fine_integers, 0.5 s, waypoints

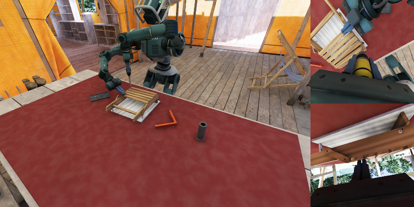R 517 47 95, 0 87 -49, -100 0 0, 2. L 409 21 230, 0 0 -100, -71 -70 0, 34. Base. Camera 1087 734 598, -67 -48 -57, -57 82 -2
51710,4657,9470,-15736,15808,9232,207,40935,2057,22967,28977,-12084,16,3419,0,0,0

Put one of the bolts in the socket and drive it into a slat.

51385,3049,10377,-15399,15513,9522,378,43019,-601,25762,28978,-12093,26,0,2,0,0
